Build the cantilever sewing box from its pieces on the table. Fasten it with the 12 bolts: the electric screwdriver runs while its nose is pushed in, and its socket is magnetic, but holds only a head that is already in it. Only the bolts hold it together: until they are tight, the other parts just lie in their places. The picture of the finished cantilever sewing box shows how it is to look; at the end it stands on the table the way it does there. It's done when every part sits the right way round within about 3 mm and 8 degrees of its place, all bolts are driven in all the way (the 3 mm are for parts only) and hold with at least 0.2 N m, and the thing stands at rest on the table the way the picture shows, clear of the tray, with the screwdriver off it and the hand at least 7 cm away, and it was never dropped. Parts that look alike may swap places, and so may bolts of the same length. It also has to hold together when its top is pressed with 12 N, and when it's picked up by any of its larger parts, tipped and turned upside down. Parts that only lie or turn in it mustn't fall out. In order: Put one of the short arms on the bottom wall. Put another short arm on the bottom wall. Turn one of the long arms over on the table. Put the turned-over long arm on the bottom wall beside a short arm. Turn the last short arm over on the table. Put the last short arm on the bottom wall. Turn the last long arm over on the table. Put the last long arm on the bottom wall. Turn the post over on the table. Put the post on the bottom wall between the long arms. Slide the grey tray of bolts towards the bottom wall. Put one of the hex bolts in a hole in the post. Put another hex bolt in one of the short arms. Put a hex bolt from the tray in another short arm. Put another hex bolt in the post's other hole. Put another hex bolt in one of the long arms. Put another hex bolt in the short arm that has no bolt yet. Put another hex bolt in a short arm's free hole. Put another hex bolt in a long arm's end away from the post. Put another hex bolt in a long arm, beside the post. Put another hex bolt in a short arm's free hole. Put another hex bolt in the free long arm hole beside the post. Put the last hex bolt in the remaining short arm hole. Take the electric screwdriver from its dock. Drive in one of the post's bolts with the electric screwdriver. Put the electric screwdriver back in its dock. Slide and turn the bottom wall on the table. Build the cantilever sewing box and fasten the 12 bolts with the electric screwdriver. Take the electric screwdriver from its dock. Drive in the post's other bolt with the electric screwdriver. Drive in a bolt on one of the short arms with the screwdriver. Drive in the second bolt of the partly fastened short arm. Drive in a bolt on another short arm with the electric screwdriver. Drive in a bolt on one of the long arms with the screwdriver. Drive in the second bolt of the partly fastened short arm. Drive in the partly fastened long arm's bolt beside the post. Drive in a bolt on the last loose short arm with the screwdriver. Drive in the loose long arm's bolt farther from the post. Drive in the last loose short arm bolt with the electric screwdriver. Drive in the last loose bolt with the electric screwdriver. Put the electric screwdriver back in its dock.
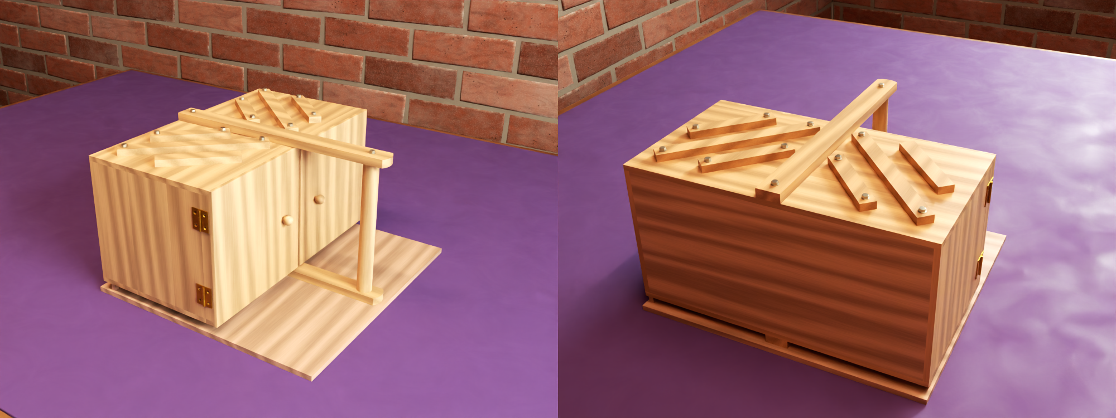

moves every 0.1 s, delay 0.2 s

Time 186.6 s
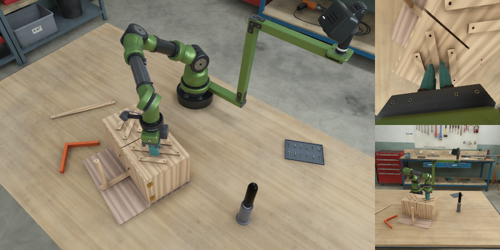C549 R471703397500600500513500599014e452646473

hold
hold
R500500500
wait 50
R500499500
R500497500
R499494500500501500500
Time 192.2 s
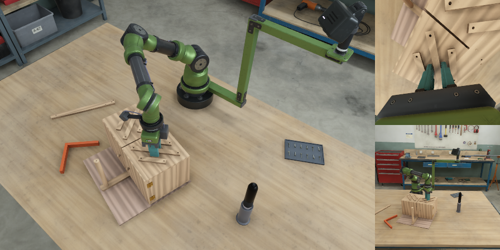C549 R471703397500600500513500599021e452646473

R498490500500503500500e501498501
R494487502500508500500
R489486504500513500500
R484486508500518500500
R480489512500523500500
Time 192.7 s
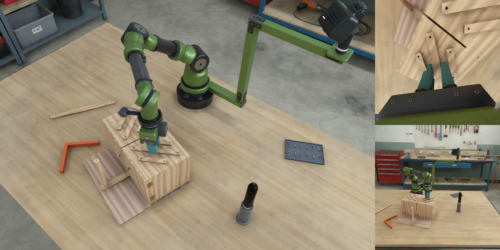C549 R469699398500600500522500598021e453644474

R474491516500526500500e494496518
R469494519500527500500
R465495522500527500500
R463496525500527500500
R462497529501526500500e493498527
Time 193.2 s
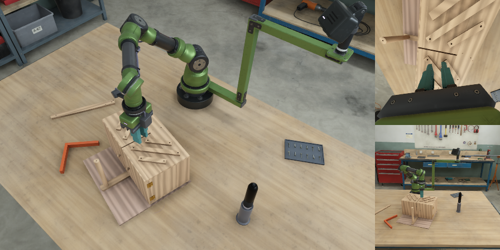C549 R455693406500600500562500578021e450641485

R462499532501525500500
R463500533500524500500
R465501535500523500531
R468501537500523500500e498499531
R469501539500522500500
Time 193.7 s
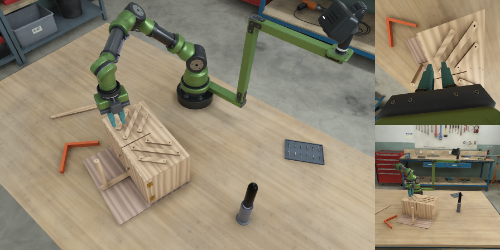C549 R434692422500600500592500540021e448639501

R476502534501518500500
R486502523501512500500e506494513
R492503515502507499500e528474497
R491501514500507500500e540465489
R490498514499508501500e530476495
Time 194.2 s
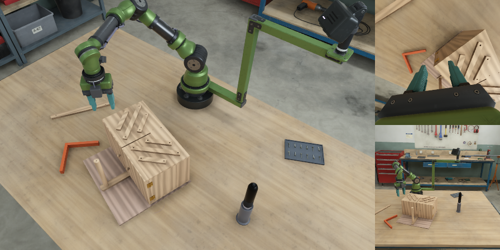C549 R422694439501600500600499509052e453634510

R491499514500508501500
R490502520500510500500e514491501
R485505533500516500500e525485499
R481505543500522500500
R482504547500525500500
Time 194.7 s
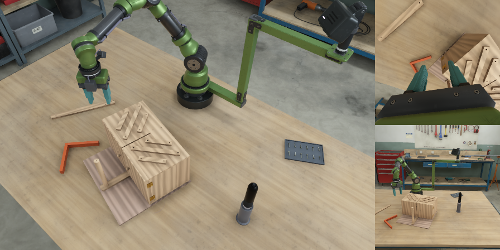C549 R416694449500600500600500491052e466625509

R484505547500525500500e520490496
R487505545500526500500e517492494
R489505543500527500500e512495495
R491507541501527500500
R493507536501527500500e505498497
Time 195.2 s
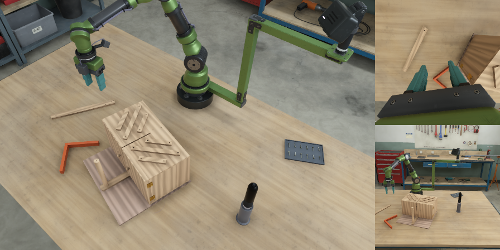C549 R408697471500600499587499451052e474620508

R495507532500527500500
R497506525500525500500e503499494
R499506520501522500500
R500506513501517500500
R500505509500512500500
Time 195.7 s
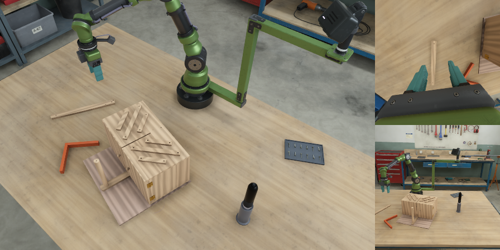C549 R405700490500600499552499415052e477619506

R500503505500507500500
hold
hold
R500500500500500500500
hold
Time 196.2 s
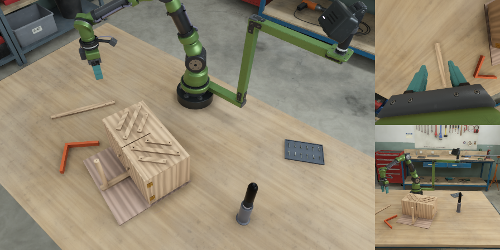C549 R405702494500600500534500406052e477619506

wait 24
R501502497499499500500
R502504493496498500500
R503506486492495500500e501499498
R505508478488492501500
R507510471484490502500
R508512467480490502500e500500501
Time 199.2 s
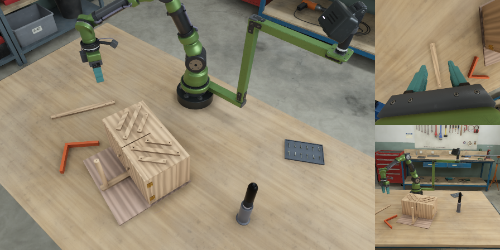C549 R406705488500599489541490410052e477619506

R506511465479490504500
R503510466479492507500e498501499
R499508470480495510500
R494506473481497512500e498501500
R489507480484501515484
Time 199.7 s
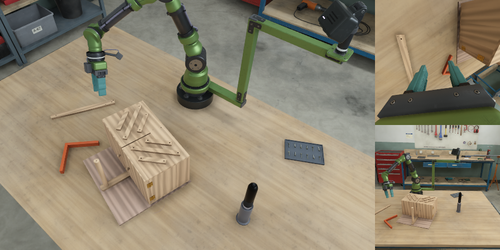C549 R409710471497590456556465425052e477619506

R485509489487506518500e498501500
R483512501491510518500
R484517512497512517500e497501500
R488521522503514515500
R494525530508515511500
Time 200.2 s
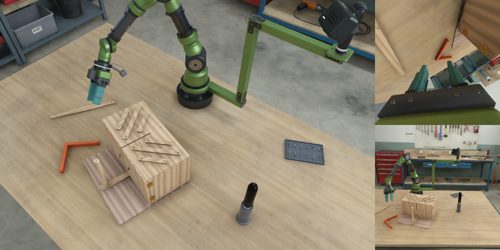C549 R401716466468572438561466429041e476620507

R501529537512515507500
R509530539514514502500
R514529537514512499500
R515526532512509497500
R515523525510507496500
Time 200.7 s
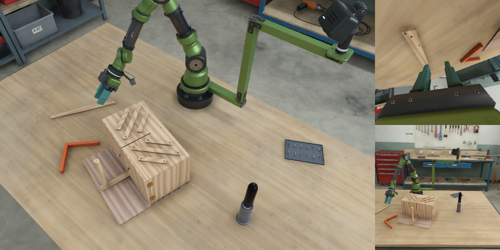C549 R403732485444576467542491410036e473621505

R511519516507505497500
R508516509504503498500
R503513505e490506489
R501509502
R500506500e494504492
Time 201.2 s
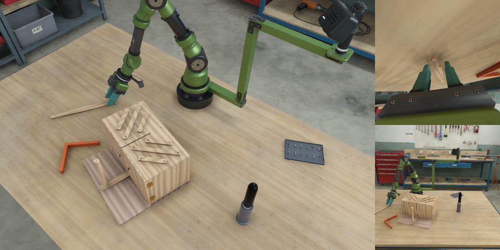C549 R408742494446581480534500406036e468623500

R500503500
hold
hold
R500500500
hold
R500500500500500500497
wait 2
